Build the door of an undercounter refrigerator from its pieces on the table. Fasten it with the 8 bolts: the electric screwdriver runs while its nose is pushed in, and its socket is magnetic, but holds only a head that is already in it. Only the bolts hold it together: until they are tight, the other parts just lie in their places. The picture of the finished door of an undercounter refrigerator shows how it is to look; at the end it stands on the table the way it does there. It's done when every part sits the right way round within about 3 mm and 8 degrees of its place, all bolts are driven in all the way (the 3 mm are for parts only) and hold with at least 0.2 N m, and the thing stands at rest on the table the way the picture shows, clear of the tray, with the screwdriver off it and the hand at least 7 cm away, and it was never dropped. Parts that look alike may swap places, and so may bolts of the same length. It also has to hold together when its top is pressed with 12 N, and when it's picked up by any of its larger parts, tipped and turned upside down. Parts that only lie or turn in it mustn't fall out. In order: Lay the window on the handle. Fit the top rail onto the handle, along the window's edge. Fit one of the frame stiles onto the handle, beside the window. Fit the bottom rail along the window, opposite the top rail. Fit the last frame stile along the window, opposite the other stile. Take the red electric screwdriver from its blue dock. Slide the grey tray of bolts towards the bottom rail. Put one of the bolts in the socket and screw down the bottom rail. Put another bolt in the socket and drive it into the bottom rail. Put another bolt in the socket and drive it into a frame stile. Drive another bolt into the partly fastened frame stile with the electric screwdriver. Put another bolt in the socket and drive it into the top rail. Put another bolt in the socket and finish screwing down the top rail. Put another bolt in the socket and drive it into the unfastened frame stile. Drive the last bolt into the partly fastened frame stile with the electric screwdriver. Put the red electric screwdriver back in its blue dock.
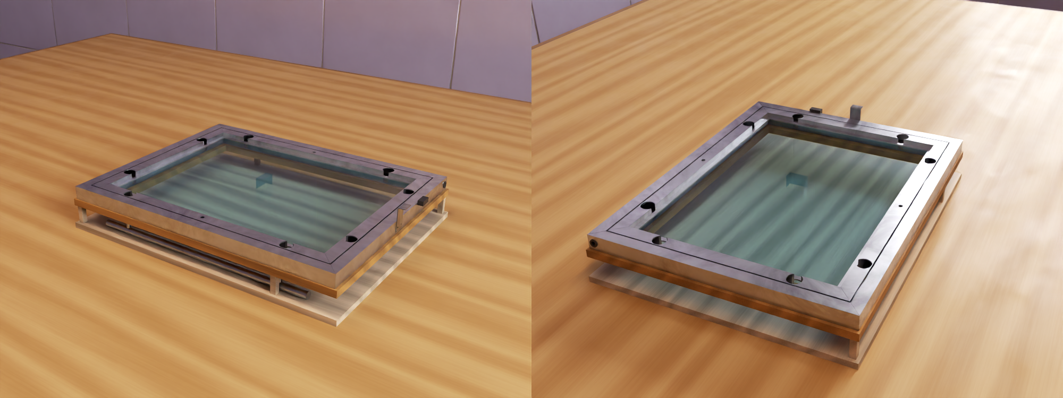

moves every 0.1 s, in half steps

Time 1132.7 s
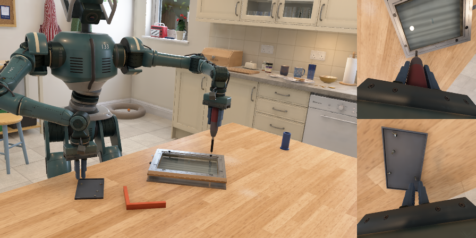C516 R416646544500600500414500449010e343574545 L543606606499600500417499556035e524551680

hold
hold
hold
L499498501
hold
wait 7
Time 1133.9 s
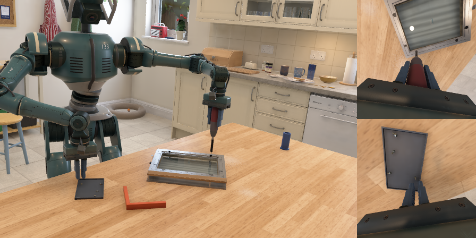C516 R416646544500600500414500449010e343574545 L542606607499600500417499556035e524551680

hold
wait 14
R500500500500502500490
R500500500500504500500
R499500499500510500500
R498502494500518500500
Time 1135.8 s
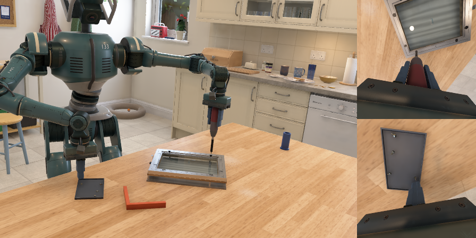C516 R416646544500600500412500452000e343574545 L542606607499600500417499556035e524551680

R495502491500526500500
R494502490500530500500
R492502491500532500500
R495502491500530500500
R496502493500528500500
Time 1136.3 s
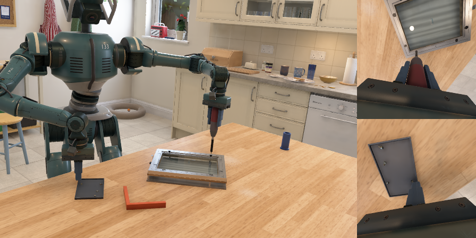C516 R415647541500600500403500476000e341575546 L542606607499600500417499556035e524551680

R498504494500520500500
R496508496500512500500
R497510497
R497512500
R499512501
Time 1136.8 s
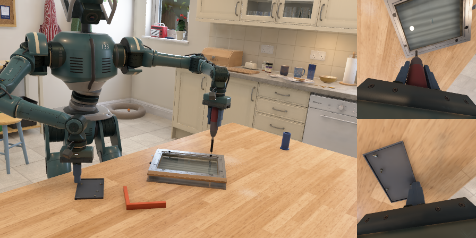C516 R414649540500600500401500487000e341576546 L542606607499600500417499556035e524551680

R500510500
R500508500
R500506500
R500506500
hold
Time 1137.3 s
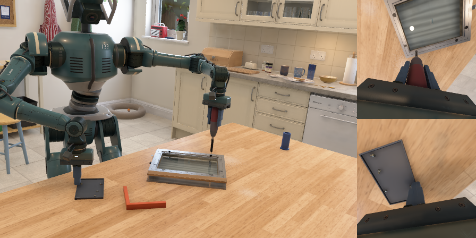C516 R414651540500600500401500486000e341577546 L542606607499600500417499556035e524551680

R500500500
hold
hold
hold
hold
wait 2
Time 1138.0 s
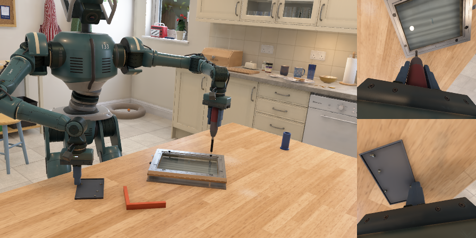C516 R414651540500600500401500486000e341577546 L542606607499600500417499556035e524551680

hold
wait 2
R501500501
R503500500
R506500500
R508500501
